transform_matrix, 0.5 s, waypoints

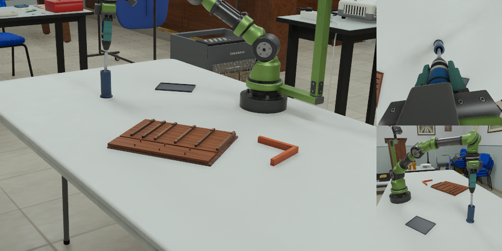R 412 -405 230, 5 -6 -100, -38 -92 4, 38. Camera 1341 1396 598, -55 -76 -33, -81 58 2
matrix: 0.924 -0.379 0.047 0.412 -0.377 -0.924 -0.061 -0.405 0.067 0.039 -0.997 0.230; gripper: 0.038

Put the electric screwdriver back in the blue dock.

matrix: 0.925 -0.379 0.014 0.416 -0.378 -0.926 -0.019 -0.413 0.020 0.012 -1.000 0.179; gripper: 0.000
